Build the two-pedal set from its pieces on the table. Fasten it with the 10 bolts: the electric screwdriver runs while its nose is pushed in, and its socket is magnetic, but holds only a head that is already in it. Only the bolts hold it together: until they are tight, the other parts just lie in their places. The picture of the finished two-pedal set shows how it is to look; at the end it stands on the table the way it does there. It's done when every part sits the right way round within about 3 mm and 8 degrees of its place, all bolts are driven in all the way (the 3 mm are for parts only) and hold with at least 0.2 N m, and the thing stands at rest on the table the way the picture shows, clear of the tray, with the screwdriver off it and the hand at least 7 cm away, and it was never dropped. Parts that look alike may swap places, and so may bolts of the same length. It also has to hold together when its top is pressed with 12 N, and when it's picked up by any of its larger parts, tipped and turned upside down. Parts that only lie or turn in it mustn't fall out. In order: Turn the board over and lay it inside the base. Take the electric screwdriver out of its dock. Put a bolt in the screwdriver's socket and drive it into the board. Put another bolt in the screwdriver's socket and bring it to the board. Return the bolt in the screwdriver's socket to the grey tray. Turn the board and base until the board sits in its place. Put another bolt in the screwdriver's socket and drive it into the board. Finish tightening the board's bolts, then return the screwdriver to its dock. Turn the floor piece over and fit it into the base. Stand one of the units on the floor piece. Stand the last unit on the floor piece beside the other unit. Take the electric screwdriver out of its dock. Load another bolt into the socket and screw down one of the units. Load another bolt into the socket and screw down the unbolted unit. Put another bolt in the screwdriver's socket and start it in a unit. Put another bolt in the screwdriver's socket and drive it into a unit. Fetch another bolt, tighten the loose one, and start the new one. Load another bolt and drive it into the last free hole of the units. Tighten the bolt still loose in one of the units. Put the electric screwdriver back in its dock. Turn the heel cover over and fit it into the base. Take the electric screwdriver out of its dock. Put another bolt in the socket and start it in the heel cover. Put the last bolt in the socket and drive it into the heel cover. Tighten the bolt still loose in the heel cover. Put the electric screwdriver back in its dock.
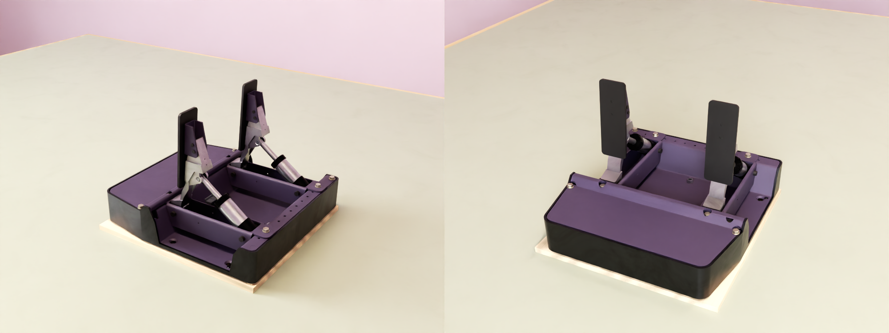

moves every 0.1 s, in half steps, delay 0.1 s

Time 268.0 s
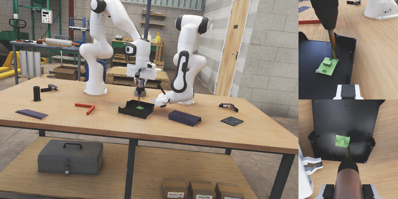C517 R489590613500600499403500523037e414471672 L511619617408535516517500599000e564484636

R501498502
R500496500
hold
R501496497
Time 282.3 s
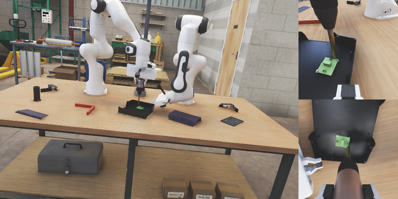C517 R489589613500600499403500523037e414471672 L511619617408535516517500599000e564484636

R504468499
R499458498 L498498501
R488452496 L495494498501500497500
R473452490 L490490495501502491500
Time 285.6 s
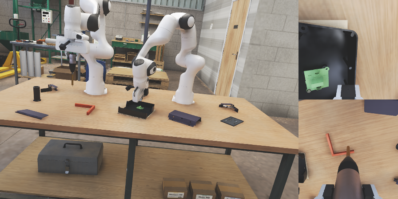C517 R389554572499600500403500523037e393469688 L493618619512593534531464588000e545481654

hold
hold
hold
hold
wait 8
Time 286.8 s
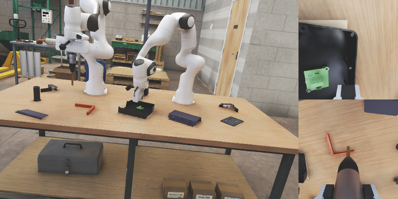C517 R389554572500600500403500523037e393469688 L493618619512593534531464588000e545481654

hold
hold
hold
hold
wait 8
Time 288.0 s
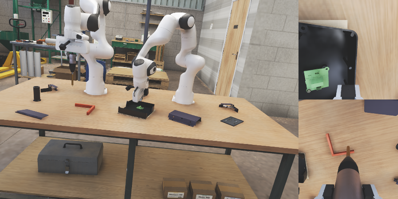C517 R389554572500600500403500523037e393469688 L493618619512593534531464588000e545481654

hold
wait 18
L498502501
L498504501
L499508503
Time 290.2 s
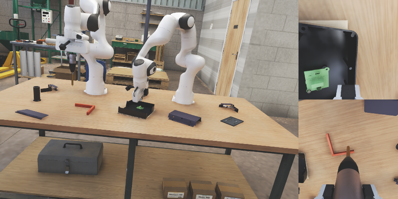C517 R389554572500600500403500523037e393469688 L493618619512593534531464588000e545481653

L501514502
L501520502
L502524499
L502524499
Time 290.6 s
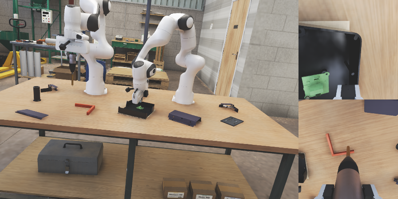C517 R389554572499600500403500523037e393469688 L493622619512593534531464588000e544483652

L500522500
L498520501
L498516501
L500512500
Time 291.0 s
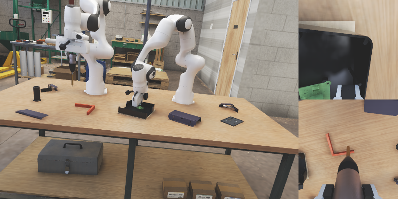C517 R389554572499600500403500523037e393469688 L493626619512593534531464588000e541485650

L500508500
L500506500
L500506500
hold
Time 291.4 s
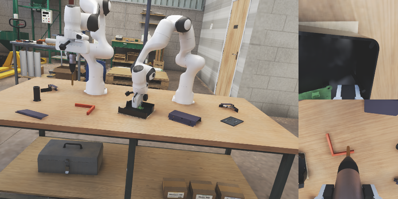C517 R389554572500600500403500523037e393469688 L493628619512593534531464588000e540486649

L500502500
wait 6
L500502500
hold
hold
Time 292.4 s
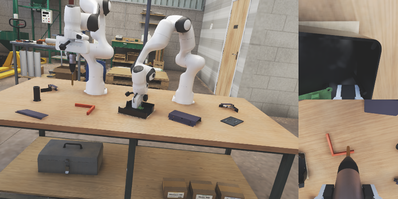C517 R389554572500600500403500523037e393469688 L493629619512593534531464588000e540487649

hold
hold
hold
hold
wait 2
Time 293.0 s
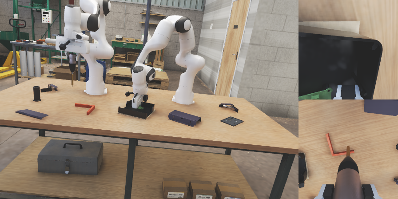C517 R389554572500600500403500523037e393469688 L493629619512593534531464588000e540487648

hold
hold
hold
hold
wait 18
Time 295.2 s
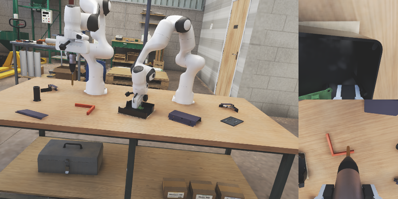C517 R389554572500600500403500523037e393469688 L493629619512593534531464588000e540487648

hold
hold
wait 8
L500500500500500500517
hold
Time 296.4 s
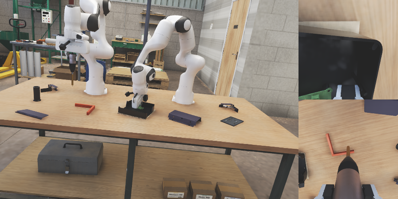C517 R389554572500600500403500523037e393469688 L493629619512593534531464588000e540487648

hold
hold
hold
hold
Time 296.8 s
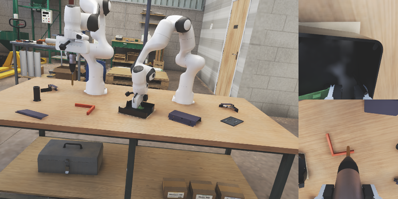C517 R389554572500600500403500523037e393469688 L493629619512593534531464588016e540487649

hold
hold
hold
hold
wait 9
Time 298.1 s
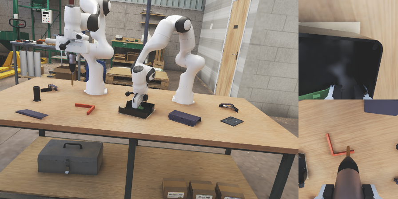C517 R389554572500600500403500523037e393469688 L493629619512593534531464588016e540487649

hold
hold
hold
hold
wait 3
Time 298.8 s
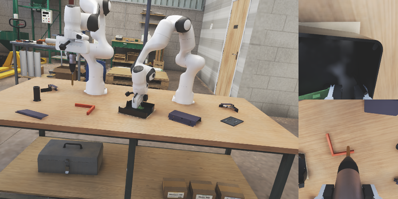C517 R389554572500600500403500523037e393469688 L493629619512593534531464588016e540487649

hold
hold
hold
hold
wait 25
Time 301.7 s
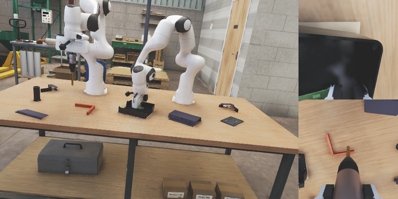C517 R389554572500600500403500523037e393469688 L493629619512593534531464588016e540487649

hold
hold
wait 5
L499500498500500500505
hold
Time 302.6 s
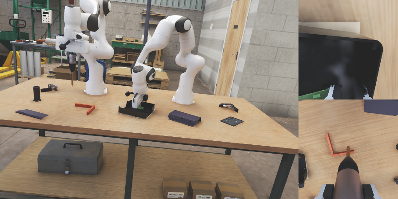C517 R389554572500600500403500523037e393469688 L493629619512593534531464588016e540487649

hold
hold
hold
hold
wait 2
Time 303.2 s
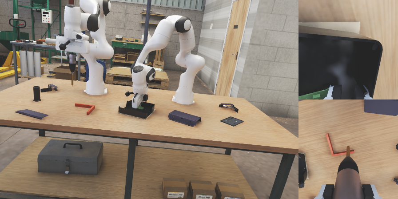C517 R389554572500600500403500523037e393469688 L493629619512593534531464588018e540487649

hold
hold
hold
hold
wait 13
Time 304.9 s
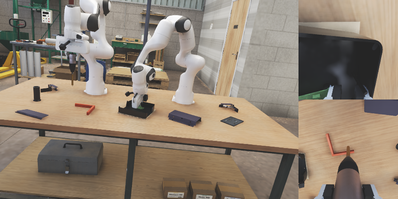C517 R389554572500600500403500523037e393469688 L493629619512593534531464588018e540487649

hold
hold
hold
hold
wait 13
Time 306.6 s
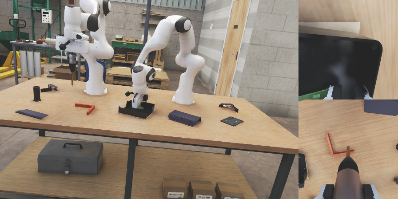C517 R389554572500600500403500523037e393469688 L493629619512593534531464588018e540487649

hold
hold
hold
hold
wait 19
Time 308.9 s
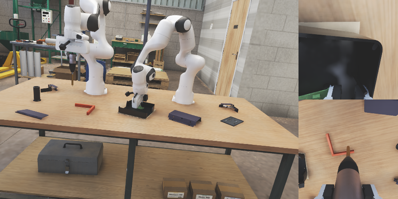C517 R389554572500600500403500523037e393469688 L493629619512593534531464588018e540487649

hold
hold
L499502498500500500506
hold
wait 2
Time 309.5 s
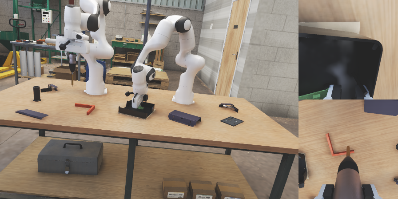C517 R389554572500600500403500523037e393469688 L493629619512593534531464588018e540487649

hold
hold
hold
hold
hold
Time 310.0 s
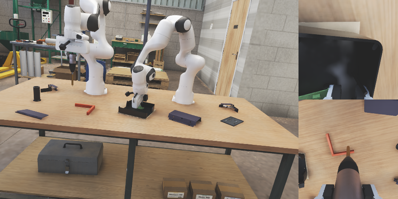C517 R389554572500600500403500523037e393469688 L493629619512593534531464588019e540487649

hold
hold
hold
hold
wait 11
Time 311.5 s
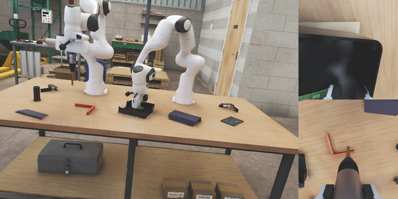C517 R389554572500600500403500523037e393469688 L493629619512593534531464588019e540487649

hold
hold
hold
hold
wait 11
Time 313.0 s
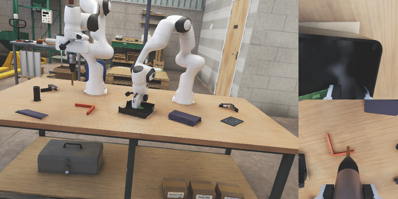C517 R389554572500600500403500523037e393469688 L493629619512593534531464588019e540487649

hold
hold
hold
hold
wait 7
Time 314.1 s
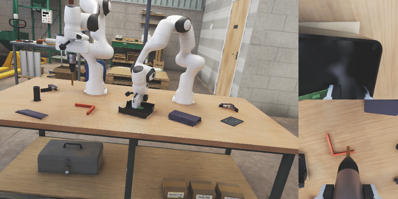C517 R389554572500600500403500523037e393469688 L493629619512593534531464588019e540487649

hold
hold
hold
hold
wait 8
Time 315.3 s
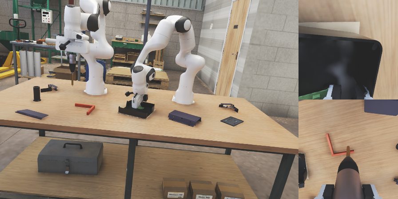C517 R389554572500600500403500523037e393469688 L493629619512593534531464588019e540487649

hold
hold
hold
hold
hold
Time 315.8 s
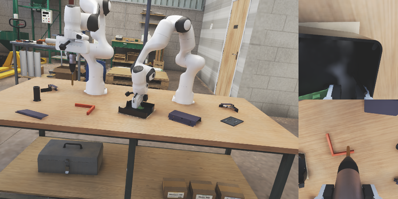C517 R389554572500600500403500523037e393469688 L493629619512593534531464588019e540487649

hold
hold
hold
hold
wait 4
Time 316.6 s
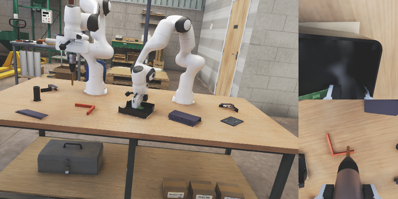C517 R389554572500600500403500523037e393469688 L493629619512593534531464588019e540487649

hold
hold
hold
hold
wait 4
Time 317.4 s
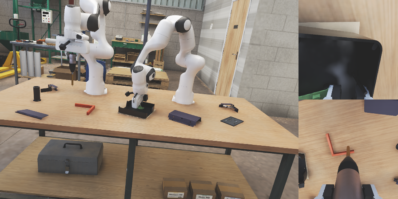C517 R389554572500600500403500523037e393469688 L493629619512593534531464588019e540487649

hold
hold
hold
hold
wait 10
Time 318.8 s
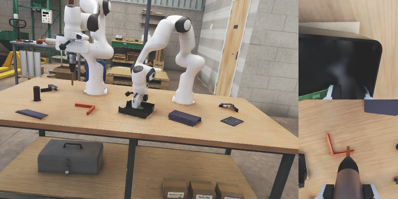C517 R389554572500600500403500523037e393469688 L493629619512593534531464588019e540487649

hold
hold
hold
hold
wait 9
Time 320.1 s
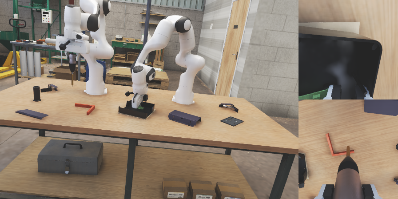C517 R389554572500600500403500523037e393469688 L493629619512593534531464588019e540487649

hold
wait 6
L499502498498500501509
hold
hold
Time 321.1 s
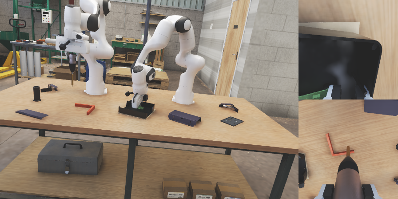C517 R389554572500600500403500523037e393469688 L493629619512593534531464588019e540487649

hold
hold
hold
hold
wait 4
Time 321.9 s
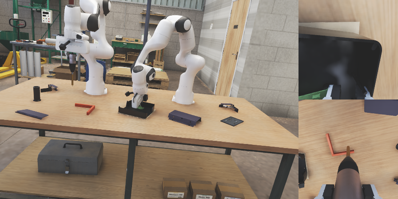C517 R389554572500600500403500523037e393469688 L493629619512593534531464588020e540487649

hold
hold
hold
hold
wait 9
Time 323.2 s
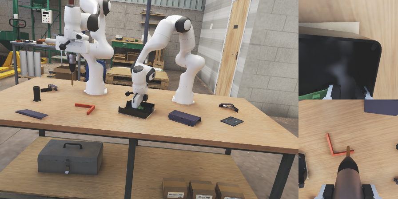C517 R389554572500600500403500523037e393469688 L493629619512593534531464588020e540487649

hold
hold
hold
hold
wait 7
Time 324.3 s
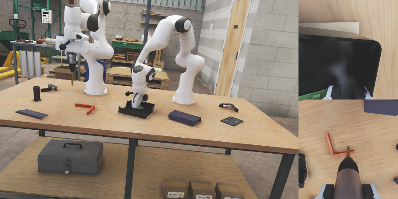C517 R389554572500600500403500523037e393469688 L493629619512593534531464588020e540487649

hold
hold
hold
hold
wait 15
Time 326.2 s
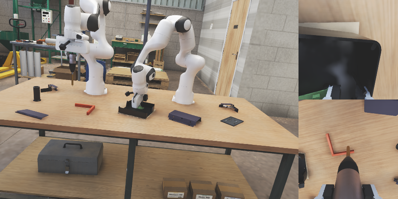C517 R389554572500600500403500523037e393469688 L493629619512593534531464588020e540486649

hold
hold
hold
hold
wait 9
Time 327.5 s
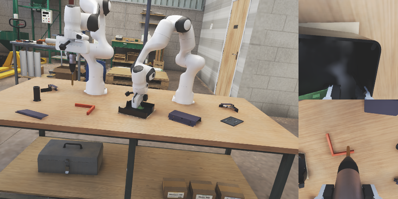C517 R389554572500600500403500523037e393469688 L493629619512593534531464588020e540486649

hold
hold
hold
hold
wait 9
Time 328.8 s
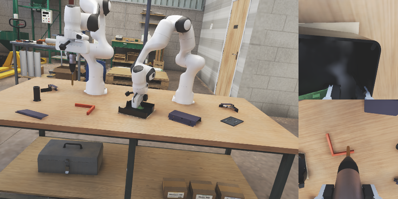C517 R389554572500600500403500523037e393469688 L493629619512593534531464588020e540486649

hold
hold
hold
hold
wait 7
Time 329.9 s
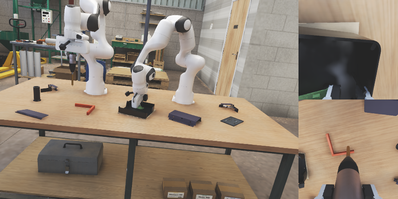C517 R389554572500600500403500523037e393469688 L493628619512593534531464588020e540486649

hold
hold
hold
hold
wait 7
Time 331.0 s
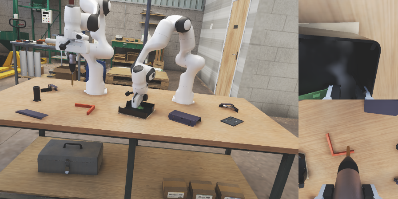C517 R389554572500600500403500523037e393469688 L493628619512593534531464588020e540486649

hold
hold
hold
hold
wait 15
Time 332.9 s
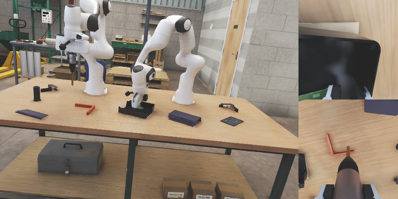C517 R389554572500600500403500523037e393469688 L493628619512593534531464588020e540486649

hold
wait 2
L502504499500500500497
hold
hold
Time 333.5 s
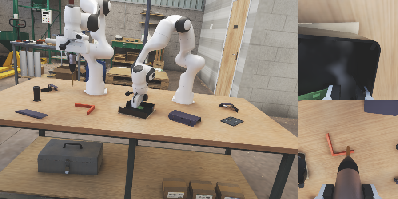C517 R389554572500600500403500523037e393469688 L493628619512593534531464588020e540486649

L502502499500500500497
hold
L500500500500500500496
hold
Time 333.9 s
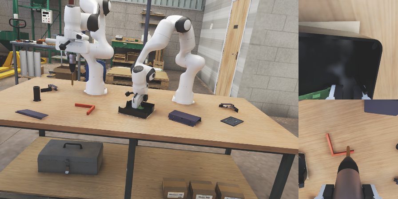C517 R389554572500600500403500523037e393469688 L493629619512593534531464588013e540487649

hold
hold
hold
hold
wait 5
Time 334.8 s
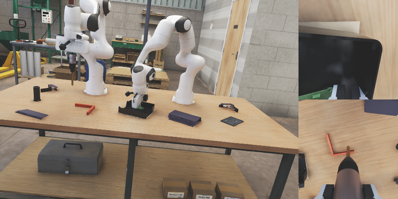C517 R389554572500600500403500523037e393469688 L493629619512593534531464588008e540487649

hold
hold
hold
hold
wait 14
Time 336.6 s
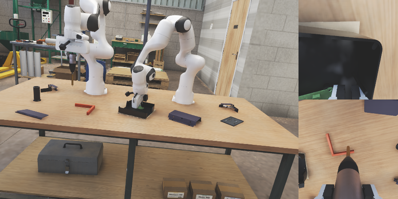C517 R389554572500600500403500523037e393469688 L493629619512593534531464588008e540487649

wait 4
L500498500
L499494498
L499490498
L499484498
L501476497498502501503
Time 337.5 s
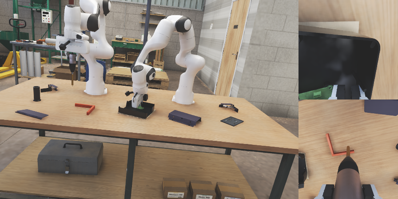C517 R389554572500600500403500523037e393469688 L493628619512593534531464588008e540486649

L501472496497508503500
L502474493498518507500
L502484489498530511500
L503494484495542517500
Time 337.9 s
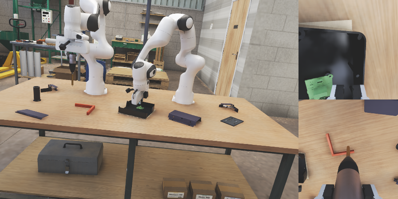C517 R389554572500600500403500523037e393469688 L493622618512594532538466586011e544483652

L502498482494550519500
L504500480494552519500
L504500480493552517500
L504502480493554515500
